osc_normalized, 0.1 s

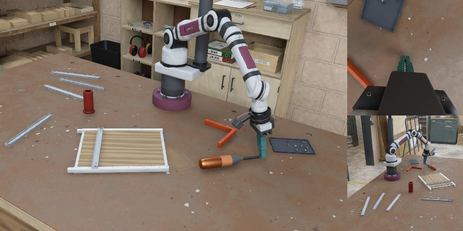R 200 481 30, -18 16 -97, 68 73 0, 2. Camera 1260 739 690, -77 -44 -46, -52 85 6

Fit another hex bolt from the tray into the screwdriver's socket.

[0.003, -0.004, 0.000, 0.002, 0.004, 0.000, 0.58]
